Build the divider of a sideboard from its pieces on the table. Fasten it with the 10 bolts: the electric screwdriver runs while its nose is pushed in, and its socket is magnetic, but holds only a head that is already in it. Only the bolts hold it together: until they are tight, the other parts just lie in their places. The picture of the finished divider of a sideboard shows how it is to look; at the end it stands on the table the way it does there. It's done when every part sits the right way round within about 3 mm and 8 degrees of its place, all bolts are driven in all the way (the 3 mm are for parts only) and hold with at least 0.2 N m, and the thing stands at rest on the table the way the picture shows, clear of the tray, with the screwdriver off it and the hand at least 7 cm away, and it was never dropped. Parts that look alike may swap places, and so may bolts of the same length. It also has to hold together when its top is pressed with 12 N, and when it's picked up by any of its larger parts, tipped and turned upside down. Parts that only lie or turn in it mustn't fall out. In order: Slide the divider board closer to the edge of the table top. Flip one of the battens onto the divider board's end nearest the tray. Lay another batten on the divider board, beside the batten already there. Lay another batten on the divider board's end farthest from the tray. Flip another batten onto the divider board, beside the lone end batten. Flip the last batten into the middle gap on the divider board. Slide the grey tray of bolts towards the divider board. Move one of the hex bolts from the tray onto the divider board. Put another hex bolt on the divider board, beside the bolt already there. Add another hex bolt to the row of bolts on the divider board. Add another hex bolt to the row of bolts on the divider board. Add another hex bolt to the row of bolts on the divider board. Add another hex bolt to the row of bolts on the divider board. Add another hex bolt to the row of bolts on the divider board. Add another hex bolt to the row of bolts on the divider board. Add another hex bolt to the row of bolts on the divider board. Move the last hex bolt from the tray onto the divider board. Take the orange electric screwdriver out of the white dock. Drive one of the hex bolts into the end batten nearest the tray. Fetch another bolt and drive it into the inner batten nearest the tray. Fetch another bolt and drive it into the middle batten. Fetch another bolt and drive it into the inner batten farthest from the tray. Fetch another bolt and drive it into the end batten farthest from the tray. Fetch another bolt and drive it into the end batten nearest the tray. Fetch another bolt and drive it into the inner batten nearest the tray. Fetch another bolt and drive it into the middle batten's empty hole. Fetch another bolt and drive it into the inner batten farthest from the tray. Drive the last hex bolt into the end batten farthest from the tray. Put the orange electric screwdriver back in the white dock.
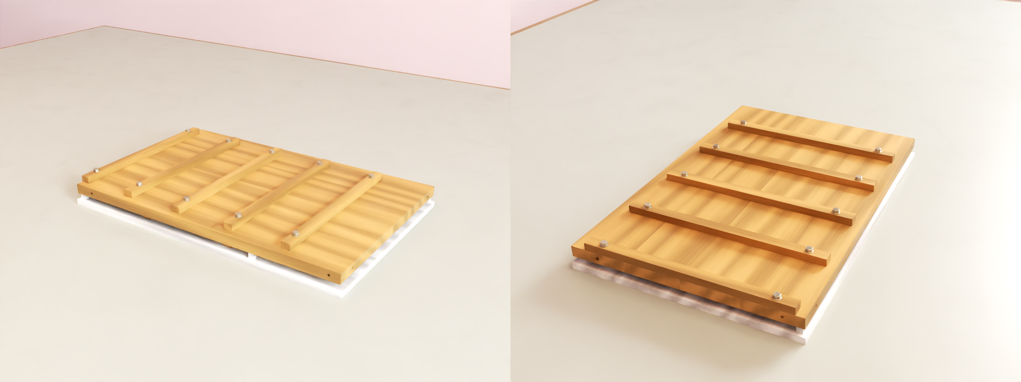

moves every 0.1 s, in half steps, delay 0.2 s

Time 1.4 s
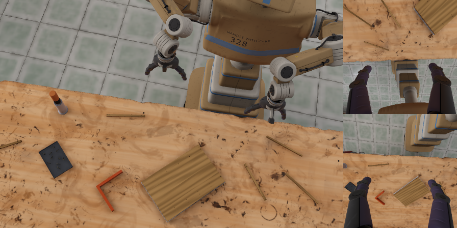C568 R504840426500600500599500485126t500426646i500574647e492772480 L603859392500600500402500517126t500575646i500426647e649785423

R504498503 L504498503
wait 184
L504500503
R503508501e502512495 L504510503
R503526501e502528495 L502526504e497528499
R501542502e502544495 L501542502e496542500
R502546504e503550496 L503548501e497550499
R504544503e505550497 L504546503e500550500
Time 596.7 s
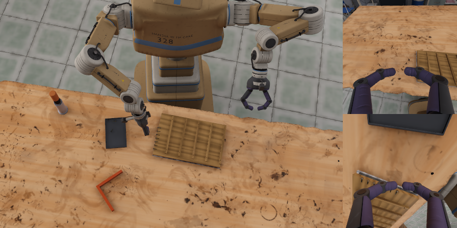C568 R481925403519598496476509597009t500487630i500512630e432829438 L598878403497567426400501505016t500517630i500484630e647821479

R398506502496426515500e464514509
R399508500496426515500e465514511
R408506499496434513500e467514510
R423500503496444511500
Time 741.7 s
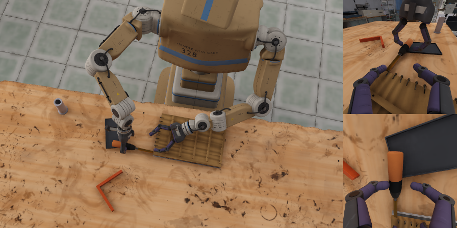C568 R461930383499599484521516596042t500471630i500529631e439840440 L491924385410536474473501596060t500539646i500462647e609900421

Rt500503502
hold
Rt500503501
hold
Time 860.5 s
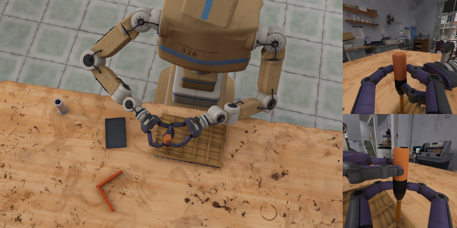C568 R508897375567502425425500433024t500479630i500520630e424887469 L507888375411500453453501588023t500520645i500481645e619908429

hold
R501502502
R501502502
Li500537480
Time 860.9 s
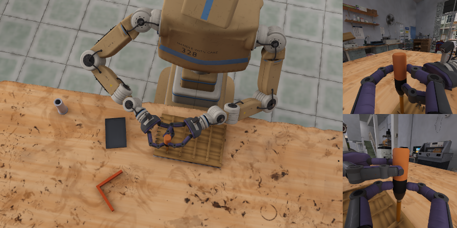C568 R508898375567502426425500433024t500479630i500520630e424887469 L506889375411500453453501589023t500520645i500481645e619909429

R502504504 Lt500475488
L503500501
hold
hold
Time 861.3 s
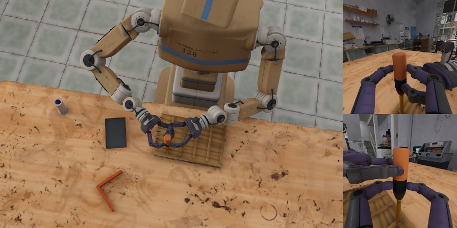C568 R508898375567502425425500433024t500479630i500520630e424887469 L506889375411500453453501589023t500520645i500481645e619909429

hold
hold
L503500501
R501504502
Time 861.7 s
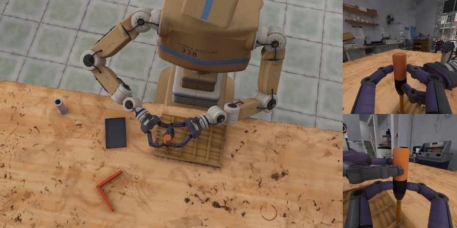C568 R508898375567502425425500433024t500480630i500520630e424887469 L506889375411500453453501589023t500520645i500481645e619909429

hold
L503500501
hold
hold
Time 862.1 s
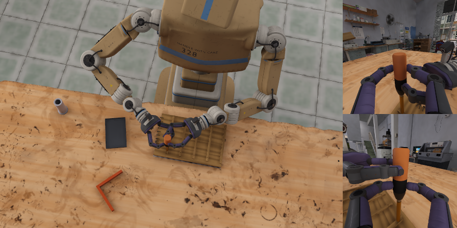C568 R508898375567502425425500433024t500479630i500520630e424888469 L506889375411500453453501589023t500520645i500481645e619909430

hold
R501504502
hold
hold
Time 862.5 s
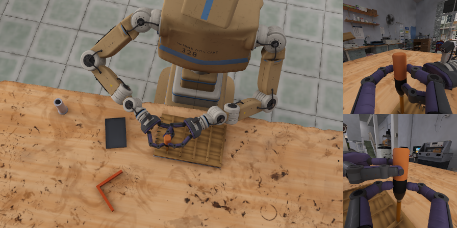C568 R508898375567502425425500433024t500479630i500520630e424888469 L506889375411500453453501589023t500520645i500481645e619909430

hold
hold
hold
hold
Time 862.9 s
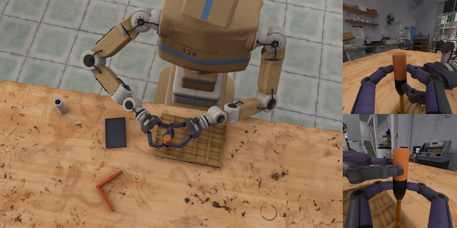C568 R508898375567502425425500433024t500479630i500520630e425888469 L506889375411500453453501589023t500520645i500481645e619909430

hold
L504500503
hold
R501504502
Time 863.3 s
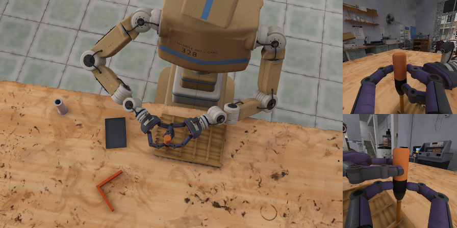C568 R508899375567502425425500433024t500479630i500520630e425888469 L506889375412500453453501588023t500520645i500481645e619909430

L503500501
hold
R501504502
L504500503
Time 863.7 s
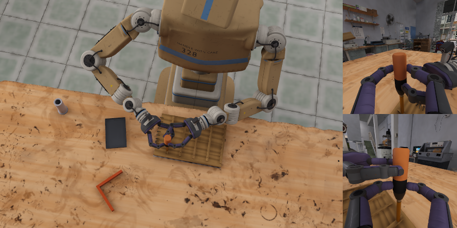C568 R508899375567502425425500433024t500479630i500520630e425888469 L506890375411500453453501589023t500520645i500481645e619909430

hold
hold
hold
L501498502
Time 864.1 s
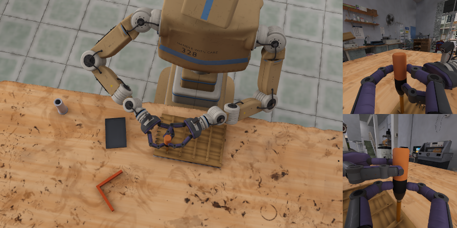C568 R508899375567502425425500433024t500479630i500520630e425888469 L507890375412500453453501588023t500520645i500481645e619909430

R501500502 L501496502
R502498504t500516491 L503494501
R502498504 L503492501
R502498504
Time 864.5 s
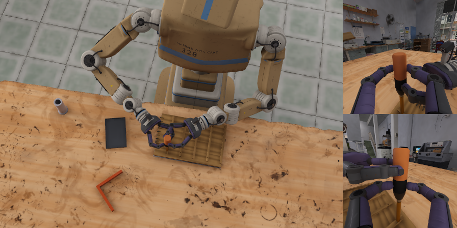C568 R508899375567502425425500433024t500479630i500520630e425888469 L506890375412500453453501588023t500520645i500481645e619909430

L503492501
hold
hold
hold
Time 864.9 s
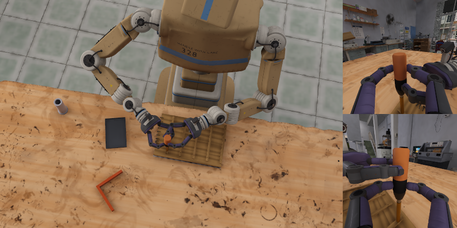C568 R508898375567502425425500433024t500480630i500520630e424888469 L506889375411500454454501589023t500520645i500481645e619909430

R502500504
hold
hold
hold
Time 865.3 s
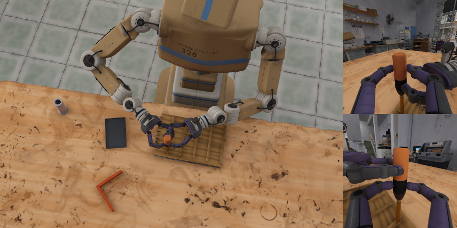C568 R508898375567502425425500433024t500480630i500520630e424888470 L506889375411500453454501589023t500520645i500481645e619909430

hold
hold
hold
hold
